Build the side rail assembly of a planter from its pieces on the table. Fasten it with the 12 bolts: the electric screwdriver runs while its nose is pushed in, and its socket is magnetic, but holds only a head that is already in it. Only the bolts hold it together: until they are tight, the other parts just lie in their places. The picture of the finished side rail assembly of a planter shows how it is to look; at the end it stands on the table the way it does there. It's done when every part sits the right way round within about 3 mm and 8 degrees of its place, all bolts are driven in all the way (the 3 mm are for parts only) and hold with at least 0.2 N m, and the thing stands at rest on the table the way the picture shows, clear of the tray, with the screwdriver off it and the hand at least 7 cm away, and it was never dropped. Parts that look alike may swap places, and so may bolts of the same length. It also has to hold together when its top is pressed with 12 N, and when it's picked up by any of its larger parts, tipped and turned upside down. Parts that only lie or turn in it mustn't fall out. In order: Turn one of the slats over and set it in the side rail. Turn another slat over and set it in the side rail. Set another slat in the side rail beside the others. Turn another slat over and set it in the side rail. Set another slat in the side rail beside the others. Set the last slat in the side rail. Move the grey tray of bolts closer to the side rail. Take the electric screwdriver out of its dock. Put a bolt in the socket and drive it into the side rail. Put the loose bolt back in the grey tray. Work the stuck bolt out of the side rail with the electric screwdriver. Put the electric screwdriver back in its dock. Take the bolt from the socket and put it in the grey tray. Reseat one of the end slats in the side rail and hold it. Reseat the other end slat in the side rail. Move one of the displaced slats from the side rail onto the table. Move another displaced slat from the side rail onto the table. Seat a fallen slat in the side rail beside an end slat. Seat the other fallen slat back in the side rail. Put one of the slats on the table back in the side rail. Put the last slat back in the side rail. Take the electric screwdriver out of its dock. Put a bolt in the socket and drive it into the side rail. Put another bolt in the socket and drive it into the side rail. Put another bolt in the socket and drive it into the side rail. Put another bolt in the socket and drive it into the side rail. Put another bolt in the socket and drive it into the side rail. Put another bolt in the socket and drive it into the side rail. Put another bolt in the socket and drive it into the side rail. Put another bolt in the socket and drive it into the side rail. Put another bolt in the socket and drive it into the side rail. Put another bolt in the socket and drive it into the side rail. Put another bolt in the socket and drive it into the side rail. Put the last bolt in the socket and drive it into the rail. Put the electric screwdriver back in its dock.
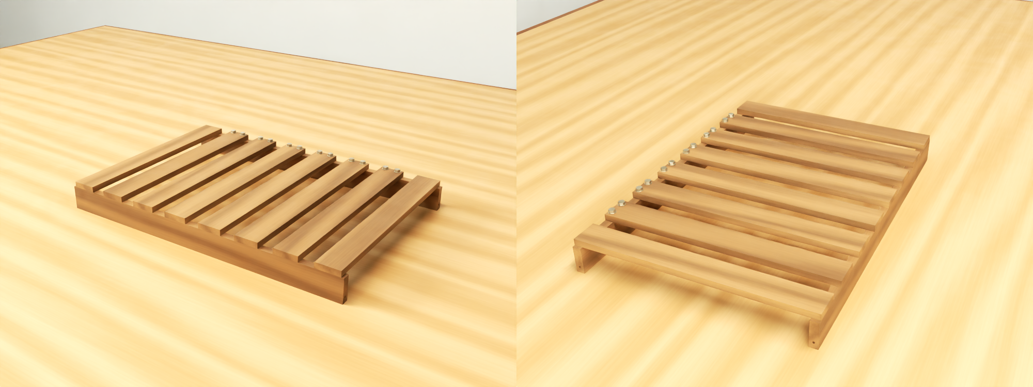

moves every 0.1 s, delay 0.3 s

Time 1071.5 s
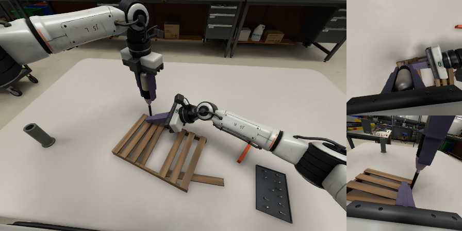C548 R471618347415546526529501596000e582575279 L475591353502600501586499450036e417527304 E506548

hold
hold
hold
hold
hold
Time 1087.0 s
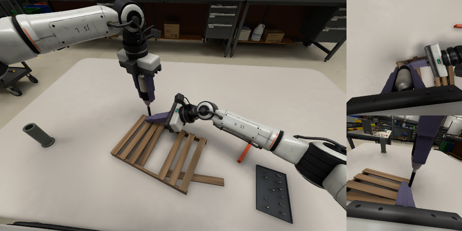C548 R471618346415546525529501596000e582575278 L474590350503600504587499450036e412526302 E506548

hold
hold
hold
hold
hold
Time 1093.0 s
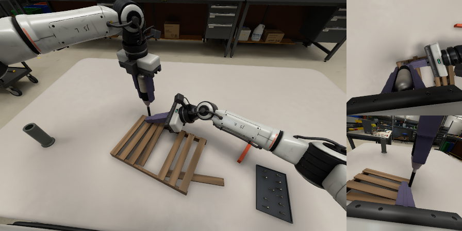C548 R471618346415546525529501596000e582575279 L473590350503600503587499450036e412526302 E506548

hold
hold
hold
hold
hold
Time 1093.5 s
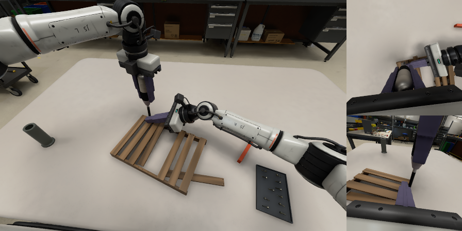C548 R471618346415546525529501596000e582575279 L473590350503600503587499450036e412526302 E506548

hold
hold
hold
hold
hold
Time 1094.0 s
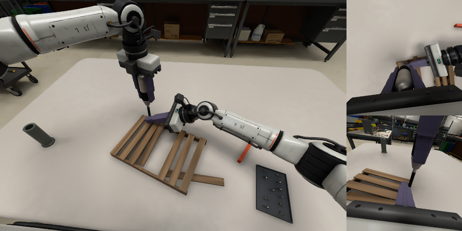C548 R471618346415546525529501596000e582575279 L473590350503600503587499450036e412526302 E506548

hold
hold
hold
hold
hold
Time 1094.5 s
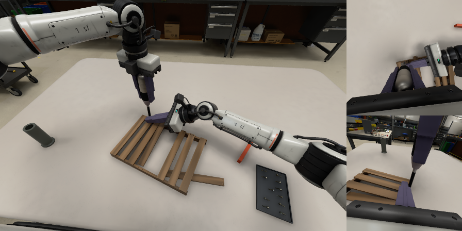C548 R471618346415546525529501596000e582575279 L473590350503600503587499450036e412526302 E506548

hold
hold
hold
hold
hold
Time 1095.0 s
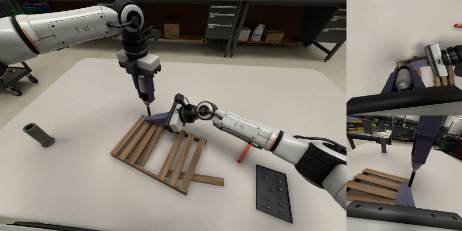C548 R471618346415546525529501596000e582575279 L473590350503600503587499450036e412526302 E506548

hold
hold
hold
hold
hold
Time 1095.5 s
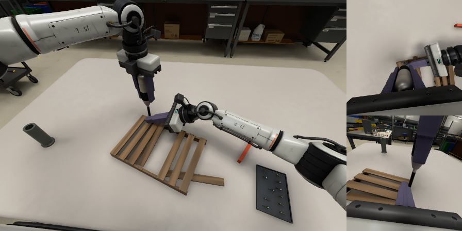C548 R471618346415546525529501596000e582575279 L473590350503600503587499450036e412526302 E506548

hold
hold
hold
hold
hold
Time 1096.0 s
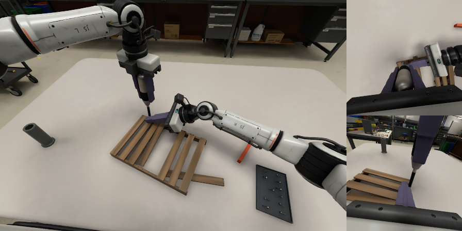C548 R471618346415546525529501596000e582575279 L473590350503600503587499450036e412526302 E506548

hold
hold
hold
hold
hold
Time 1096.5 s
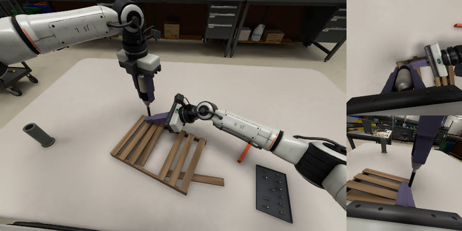C548 R471618346415546525529501596000e582575279 L473590350503600503587499450036e412526302 E506548

hold
hold
hold
hold
hold
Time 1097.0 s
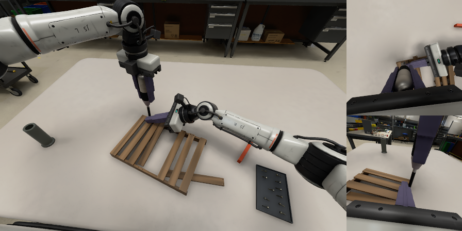C548 R471618346415546525529501596000e582575279 L473590350503600503587499450036e412526302 E506548

hold
hold
hold
hold
hold
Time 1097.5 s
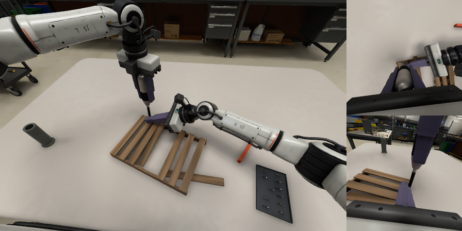C548 R471618346415546525529501596000e582575279 L473590350503600503587499450036e412526302 E506548

hold
hold
hold
hold
hold
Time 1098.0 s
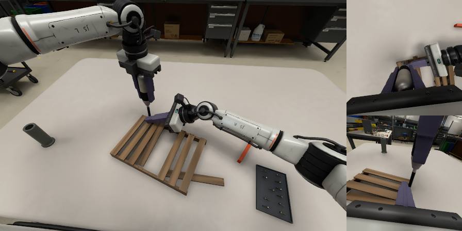C548 R471618346415546525529501596000e582575279 L473590350503600503587499450036e412526302 E506548

hold
hold
hold
hold
hold
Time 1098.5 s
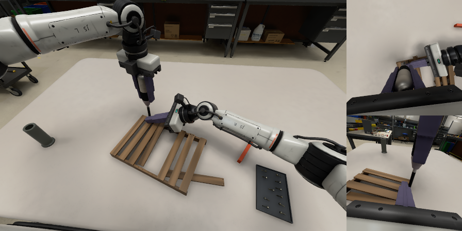C548 R471618346415546525529501596000e582575279 L473590350503600503587499450036e412526302 E506548

hold
hold
hold
hold
hold
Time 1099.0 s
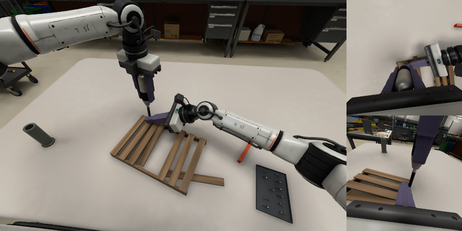C548 R471618346415546525529501596000e582575279 L473590350503600503587499450036e412526302 E506548

hold
hold
hold
hold
hold
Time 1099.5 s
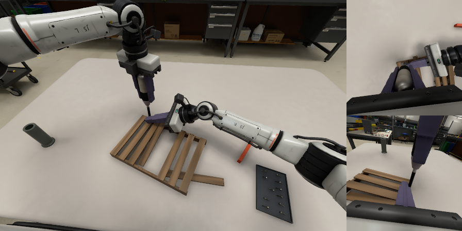C548 R471618346415546525529501596000e582575279 L473590350503600503587499450036e412526302 E506548

hold
hold
hold
hold
hold
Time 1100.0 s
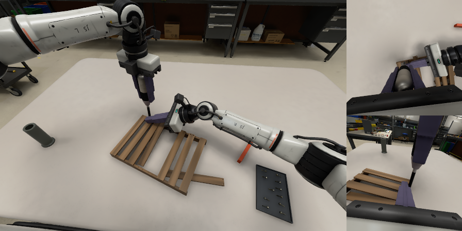C548 R471618346415546525529501596000e582575279 L473590350503600503587499450036e412526302 E506548

hold
hold
hold
hold
hold
